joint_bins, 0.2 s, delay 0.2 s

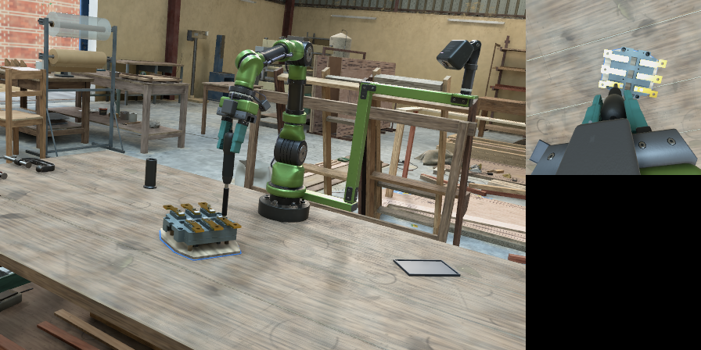R joints -6 0 -1 103 -23 75 -11, 388 33 275, 25 -1 -97, -6 -100 -1, 35. Camera 1481 820 532, -83 -51 -23, -54 83 10

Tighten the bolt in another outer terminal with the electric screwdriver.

128 128 128 129 128 127 129 1
